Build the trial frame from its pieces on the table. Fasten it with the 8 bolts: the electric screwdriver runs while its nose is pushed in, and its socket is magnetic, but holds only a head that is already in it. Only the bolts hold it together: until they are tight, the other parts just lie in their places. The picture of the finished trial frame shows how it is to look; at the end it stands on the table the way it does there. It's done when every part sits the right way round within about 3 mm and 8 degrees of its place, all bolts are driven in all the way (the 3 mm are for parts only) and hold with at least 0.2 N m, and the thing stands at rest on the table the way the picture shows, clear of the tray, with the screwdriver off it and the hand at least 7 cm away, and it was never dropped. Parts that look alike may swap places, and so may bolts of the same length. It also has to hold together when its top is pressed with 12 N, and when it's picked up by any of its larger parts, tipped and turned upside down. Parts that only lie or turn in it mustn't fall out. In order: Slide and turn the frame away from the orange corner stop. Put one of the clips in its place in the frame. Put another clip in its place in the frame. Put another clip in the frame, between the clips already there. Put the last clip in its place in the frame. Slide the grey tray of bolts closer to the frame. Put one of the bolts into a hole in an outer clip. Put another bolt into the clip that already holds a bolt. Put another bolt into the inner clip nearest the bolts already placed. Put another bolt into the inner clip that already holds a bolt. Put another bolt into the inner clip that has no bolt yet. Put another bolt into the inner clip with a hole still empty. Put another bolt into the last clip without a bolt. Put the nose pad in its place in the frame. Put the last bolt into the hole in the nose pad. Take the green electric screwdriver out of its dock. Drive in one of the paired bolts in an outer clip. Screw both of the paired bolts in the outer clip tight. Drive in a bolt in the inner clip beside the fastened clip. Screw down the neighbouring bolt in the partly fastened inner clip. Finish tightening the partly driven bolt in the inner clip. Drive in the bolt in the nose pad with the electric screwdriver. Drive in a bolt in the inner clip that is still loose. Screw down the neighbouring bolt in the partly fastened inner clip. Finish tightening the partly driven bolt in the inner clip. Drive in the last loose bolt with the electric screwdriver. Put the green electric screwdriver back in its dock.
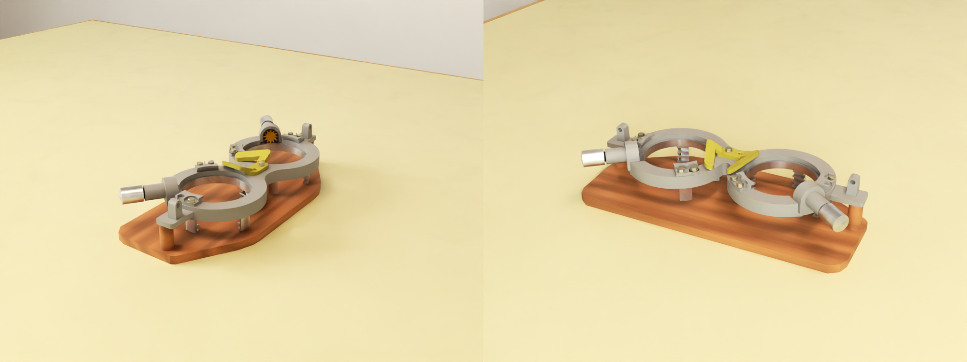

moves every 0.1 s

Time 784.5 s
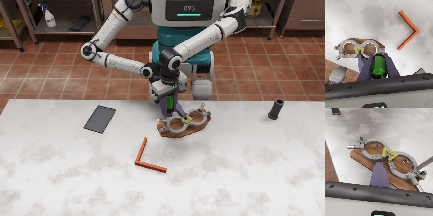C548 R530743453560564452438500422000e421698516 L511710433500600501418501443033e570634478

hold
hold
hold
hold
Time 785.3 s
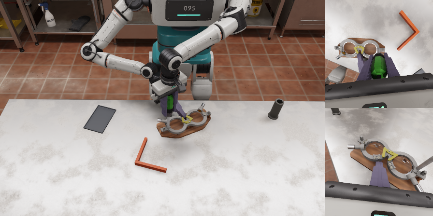C548 R530743453560564452438500422000e421698516 L511710433500600501418501442033e570634478

hold
hold
hold
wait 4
L500501499
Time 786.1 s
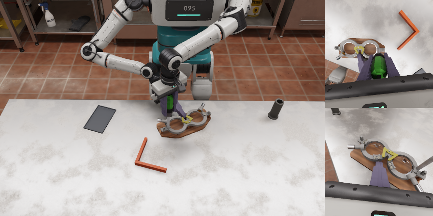C548 R530743453560564452438500422000e421698516 L511710433500600501418501443033e570634478

L500498499
L500493499
L500488499
L500481499
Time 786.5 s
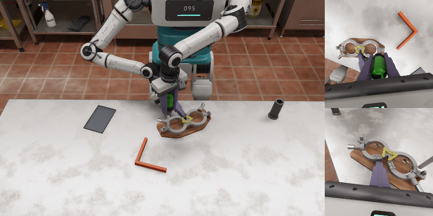C548 R530743453560564452438500422000e421698516 L511706433500600501418501443033e570632478

L500483500
L500485499
L500487500
L500490500
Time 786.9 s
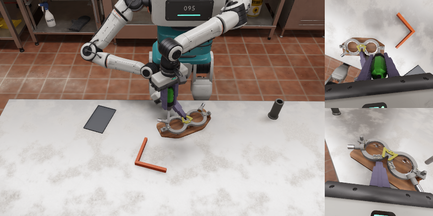C548 R530743453560564452438500422000e421698516 L511700433500600501418501443033e570629479

L500494499
hold
hold
hold
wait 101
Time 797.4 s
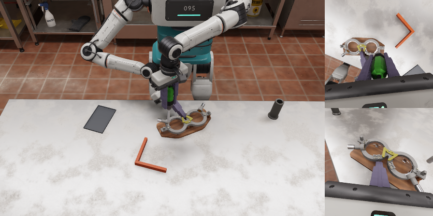C548 R530743453560564452438500422000e421698516 L511699433500600501418501443033e570629479

hold
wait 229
R497513502 L505499501500502500500
R497511502 L512498503500504500500
R496509502e500497497 L522497504500507501500
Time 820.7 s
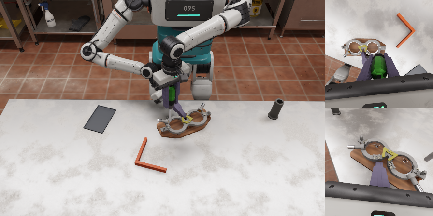C548 R530743453560564452438500422000e421698516 L513699434501600500416501446033e573627478

R496505502 L532496505501511501500
R495501503 L542495508501515500500
R495495504 L549494511501517500500
R494488505 L552493512500518500500
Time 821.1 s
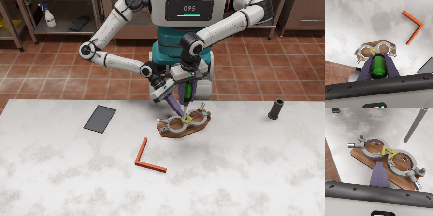C548 R529742454559566454437501422000e420696515 L531697437500600500407500464033e594622477

R494482505 L551493512501518500500
R492480503 L551494511501518499500
R490478502 L552494511501518499500
R484477499 L552494511500519499500
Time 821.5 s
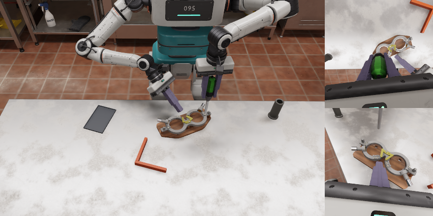C548 R525733456558567454437501422000e416691516 L553695442500600500400500491033e617620482

R478478496 L552494511500519500500
R470481494 L551495510501518500500
R464483492e475464515 L551495508501517499500
R462485491 L551494509501518499500
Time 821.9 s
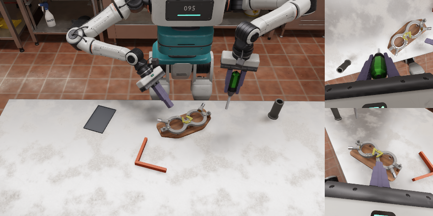C548 R512724453558567454437501422000e407678520 L576693446500600500402500519033e636622491

R462487492 L551494510500518500500
R462487493 L551495511500518500500e534507530
R462486493 L552495512500518499500
R462486493 L551494512500518499500
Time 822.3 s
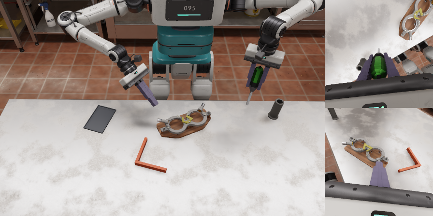C548 R495718450558567454437501422000e399664530 L599691450500600499411501546033e652626505

R463486493 L551493512501518499500
R466487494 L552493511501518499500
R470489494 L551494510500518500500
R478492496 L546499509500516500500
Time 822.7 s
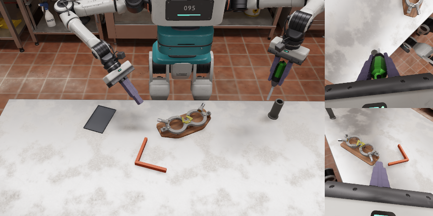C548 R480712447558567454437501422000e396655538 L622688455500600499427501568033e662632518

R486495498 L538505508500514499500
R493498499 L527514506500510499500
L517522504500506499500e505507511
L508529502501503500500
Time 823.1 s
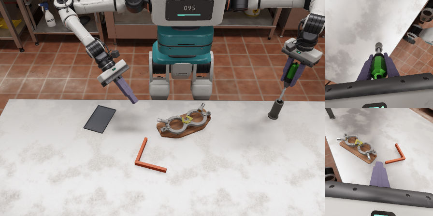C548 R477710447559567454437501422000e396653540 L634694458501600499439501579033e667637526

L502531501500501500500
L500531501
L500528500
L500523500
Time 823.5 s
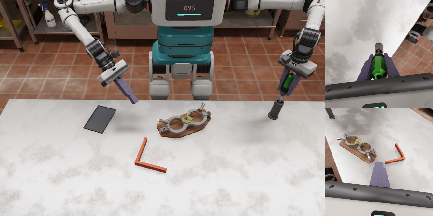C548 R477711447558567454437501422000e396653540 L635708458501600499439501580033e667641527

L500518500
L499513500
L500509500
R499500500 L500506500
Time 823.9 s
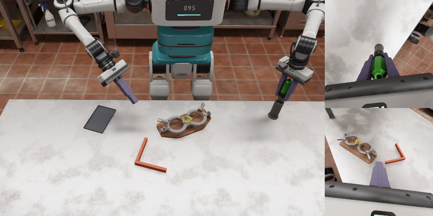C548 R477711447558567454437501422000e396653540 L635715458501600499439501580033e667642527

L500505500
L500505500
L500504500
L500504500
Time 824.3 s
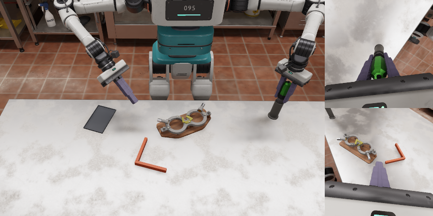C548 R476711447558567454437501422000e396653540 L635718458501600499439501579033e667643526

L500504500
hold
L499501499
hold
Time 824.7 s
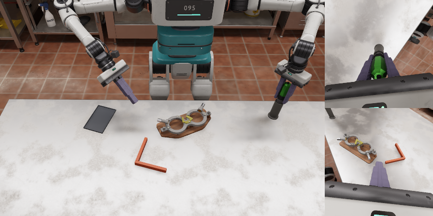C548 R476711447558567454437501422000e396653540 L635719458501600499439501579033e667643526

hold
L499500499
hold
hold
L499501499500500500527
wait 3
